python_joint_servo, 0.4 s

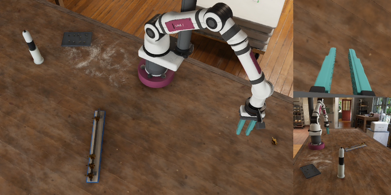R joints -77 46 90 -23 47 -131, 132 454 817, 13 5 -99, 41 -91 1, 25. Camera 763 382 1848, -48 -27 -84, -49 87 -1
arm.servo_j([-1.351, 0.803, 1.564, -0.398, 0.821, -2.289])
arm.gripper.move(0.025)

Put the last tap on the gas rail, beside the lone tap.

arm.servo_j([-1.443, 1.014, 1.144, -0.425, 1.023, -2.523])
